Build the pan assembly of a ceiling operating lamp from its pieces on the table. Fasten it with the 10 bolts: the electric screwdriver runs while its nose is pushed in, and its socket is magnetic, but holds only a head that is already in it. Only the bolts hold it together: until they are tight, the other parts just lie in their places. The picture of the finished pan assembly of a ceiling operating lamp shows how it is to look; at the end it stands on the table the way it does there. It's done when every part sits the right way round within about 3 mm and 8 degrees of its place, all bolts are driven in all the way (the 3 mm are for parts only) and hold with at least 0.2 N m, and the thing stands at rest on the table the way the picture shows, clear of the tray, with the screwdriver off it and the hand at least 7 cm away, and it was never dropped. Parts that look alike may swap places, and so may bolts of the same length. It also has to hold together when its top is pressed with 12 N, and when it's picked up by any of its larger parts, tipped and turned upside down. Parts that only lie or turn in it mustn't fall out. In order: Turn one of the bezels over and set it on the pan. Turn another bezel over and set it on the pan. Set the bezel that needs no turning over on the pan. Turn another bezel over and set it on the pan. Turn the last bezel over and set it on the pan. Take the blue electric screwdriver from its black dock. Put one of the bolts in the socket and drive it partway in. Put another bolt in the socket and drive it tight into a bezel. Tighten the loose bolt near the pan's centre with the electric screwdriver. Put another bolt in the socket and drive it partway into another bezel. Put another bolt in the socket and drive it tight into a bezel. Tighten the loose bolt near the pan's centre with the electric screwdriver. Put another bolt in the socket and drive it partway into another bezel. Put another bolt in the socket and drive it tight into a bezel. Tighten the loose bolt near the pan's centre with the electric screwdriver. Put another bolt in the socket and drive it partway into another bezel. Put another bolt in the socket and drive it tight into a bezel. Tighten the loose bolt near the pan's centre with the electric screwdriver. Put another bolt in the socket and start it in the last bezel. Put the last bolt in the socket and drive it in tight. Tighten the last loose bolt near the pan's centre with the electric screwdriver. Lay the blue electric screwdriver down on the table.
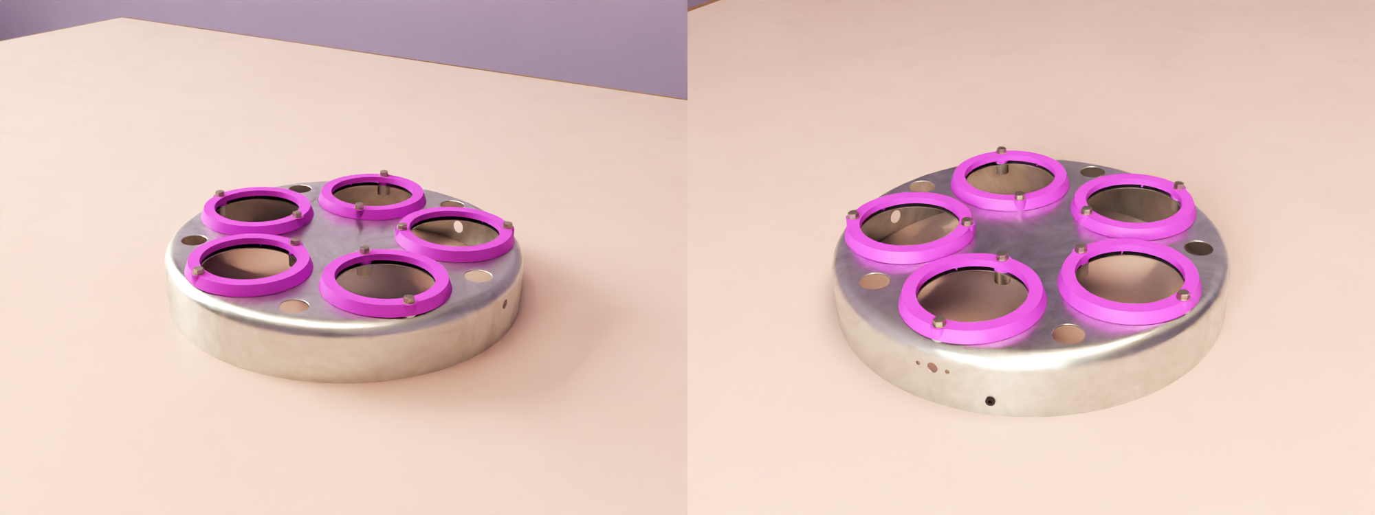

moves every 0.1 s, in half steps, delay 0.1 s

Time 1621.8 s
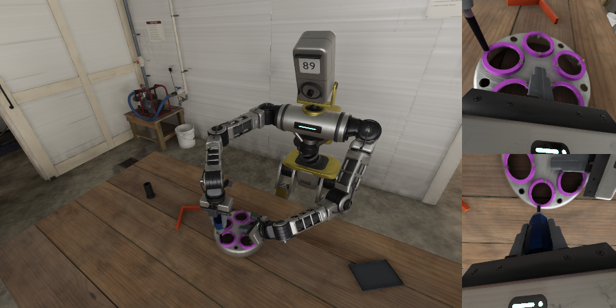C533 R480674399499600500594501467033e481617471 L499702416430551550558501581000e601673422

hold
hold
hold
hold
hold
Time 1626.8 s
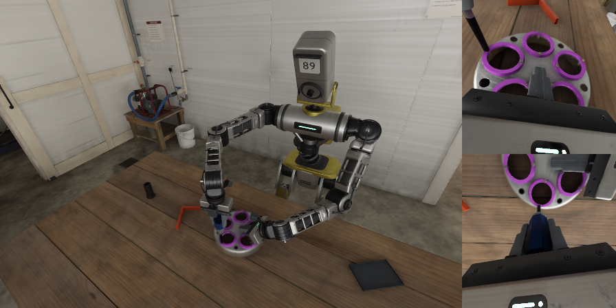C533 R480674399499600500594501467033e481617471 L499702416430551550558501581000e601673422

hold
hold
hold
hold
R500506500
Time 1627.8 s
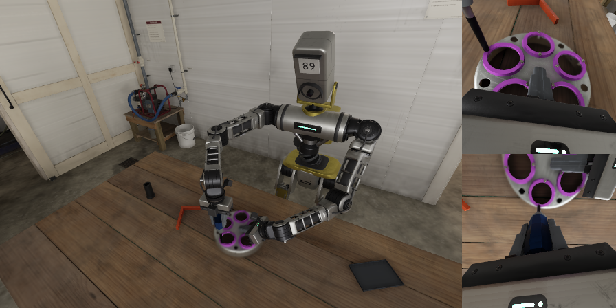C533 R480672399500600500594500467033e480616471 L499702416430551550558501581000e601673422

R511474510
R525482520
R534490530
R535494532
R533496531e485494524
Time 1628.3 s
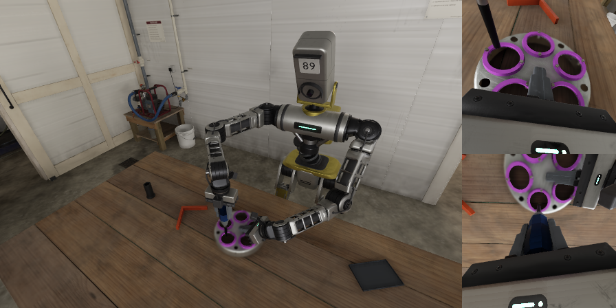C533 R486667405499600500594500467033e477615476 L499702416430551550558501581000e601673422

R531496530
R524496522
R513500513
hold
hold
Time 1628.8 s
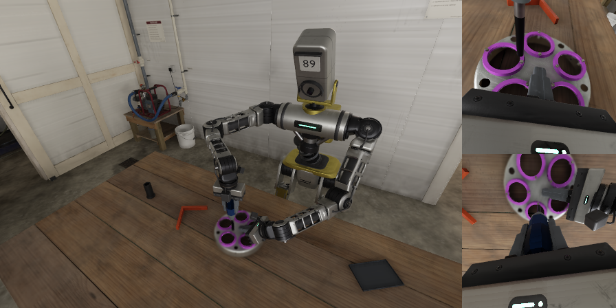C533 R492667410500600500594500467033e475615480 L499702416430551550558501581000e601671422

R499498498
hold
hold
hold
hold
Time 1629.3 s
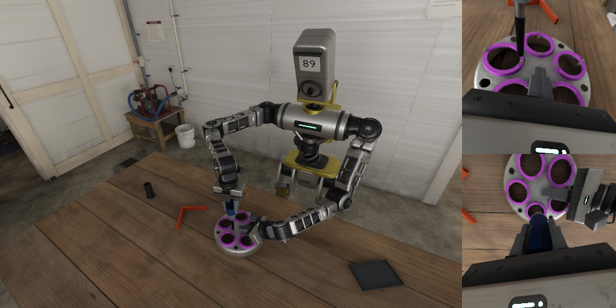C533 R491667410500600500594500467033e475615480 L499702416430551550558501581000e601671422

hold
hold
hold
hold
hold
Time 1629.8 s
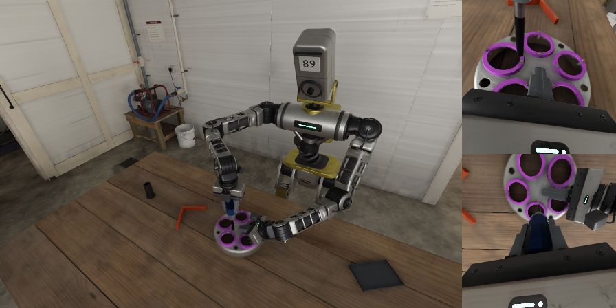C533 R491667410500600500594500467033e475615480 L499702416430551550558501581000e601671422

hold
hold
hold
hold
hold
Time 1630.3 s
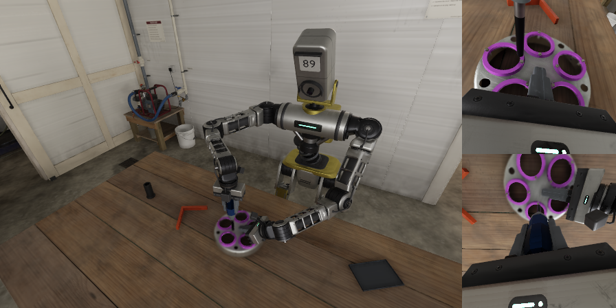C533 R491667410500600500594500467033e475615480 L499702416430551550558501581000e601671422

hold
hold
hold
hold
hold
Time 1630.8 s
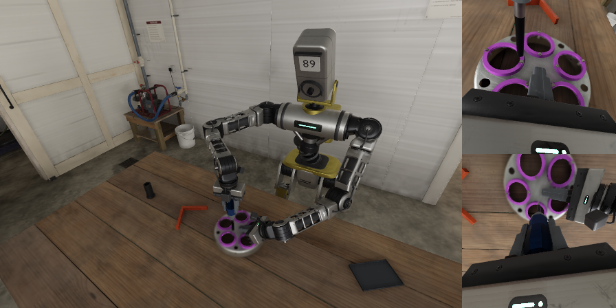C533 R491667410500600500594500467033e475615480 L499702416430551550558501581000e601671422

hold
hold
hold
hold
hold
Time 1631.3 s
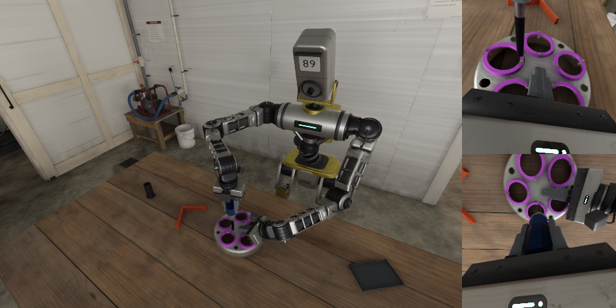C533 R491667410500600500594500467033e475615480 L499702416430551550558501581000e601671422

hold
hold
hold
hold
hold
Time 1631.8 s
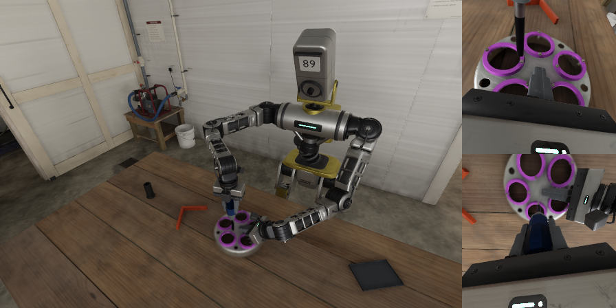C533 R491667410500600500594500467033e475615480 L499702416430551550558501581000e601671422

hold
hold
hold
hold
hold
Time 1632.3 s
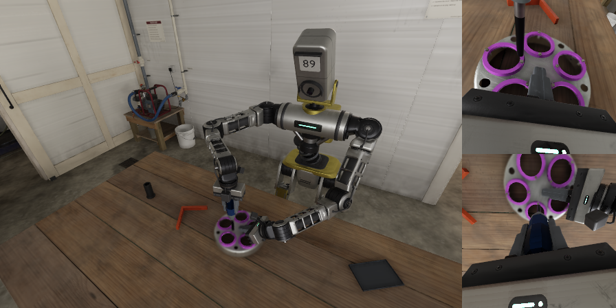C533 R491667410500600500594500467033e475615480 L499702416430551550558501581000e601671422

hold
hold
hold
hold
hold
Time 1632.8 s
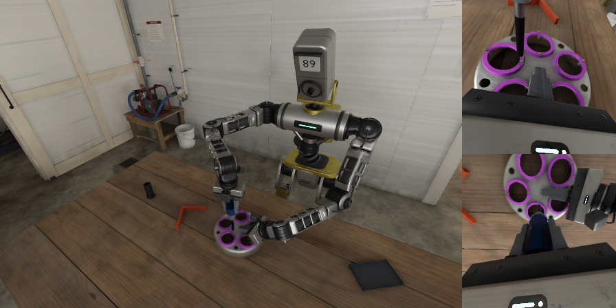C533 R491667410500600500594500467033e475615480 L499702416430551550558501581000e601671422

hold
hold
hold
hold
hold
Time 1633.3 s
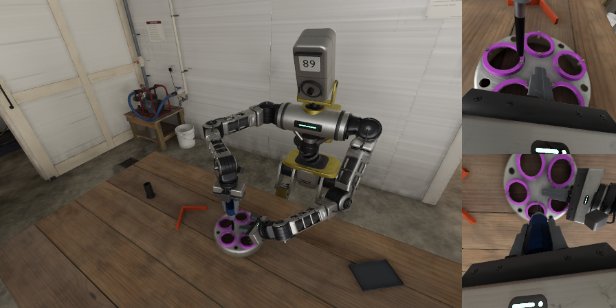C533 R491667410500600500594500467033e475615480 L499702416430551550558501581000e601671422

hold
hold
hold
hold
hold
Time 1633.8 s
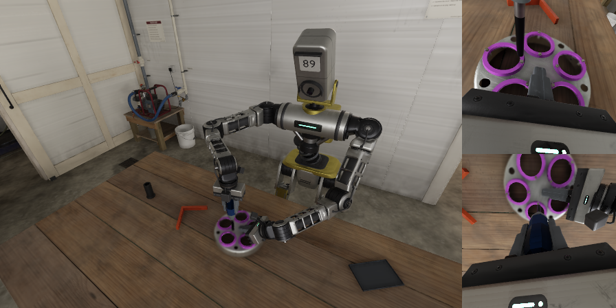C533 R491667410500600500594500467033e475615480 L499702416430551550558501581000e601671422

hold
hold
hold
hold
hold
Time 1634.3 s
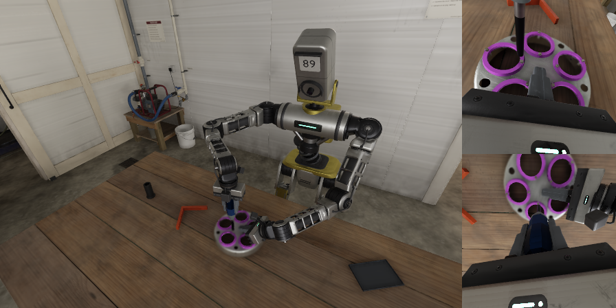C533 R491667410500600500594500467033e475615480 L499702416430551550558501581000e601671422

hold
hold
hold
hold
hold
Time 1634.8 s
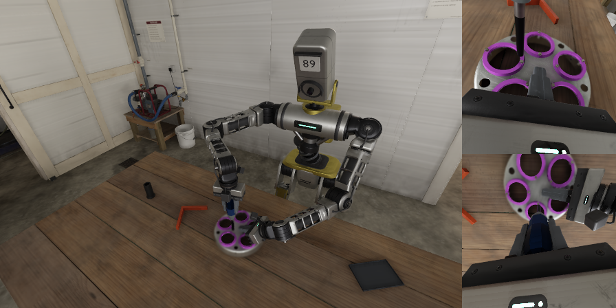C533 R491667410500600500594500467033e475615480 L499702416430551550558501581000e601671422

hold
hold
hold
hold
hold
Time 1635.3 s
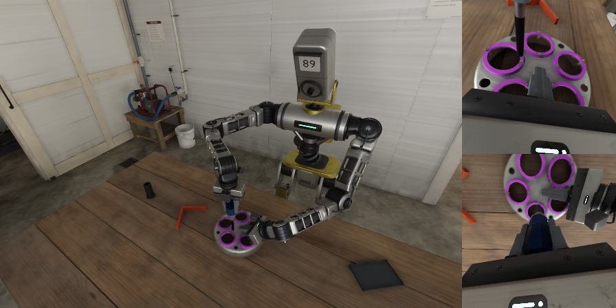C533 R491667410500600500594500467033e475615480 L499702416430551550558501581000e601671422

hold
hold
hold
hold
hold
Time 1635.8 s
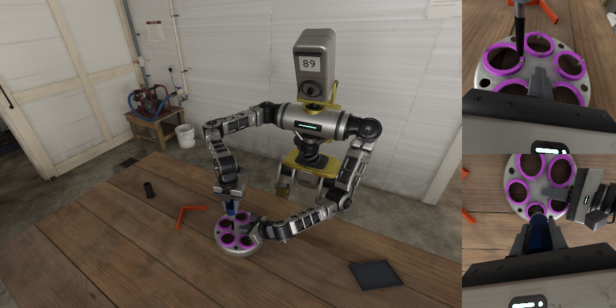C533 R491667410500600500594500467033e475615480 L499702416430551550558501581000e601671422

hold
hold
hold
hold
hold
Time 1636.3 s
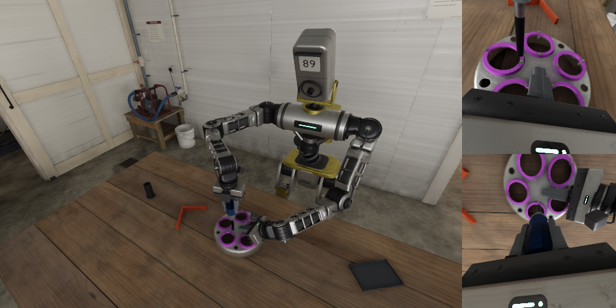C533 R491667410500600500594500467033e475615480 L499702416430551550558501581000e601671422

hold
hold
hold
hold
hold
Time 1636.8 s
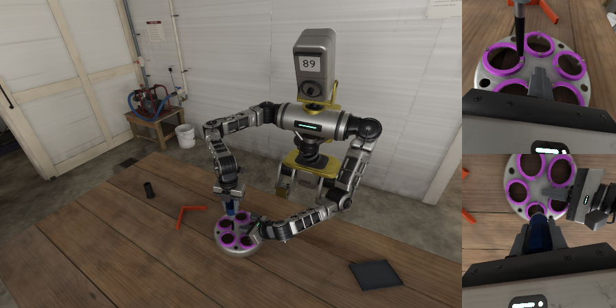C533 R491667410500600500594500467033e475615480 L499702416430551550558501581000e601671422

hold
hold
hold
hold
hold
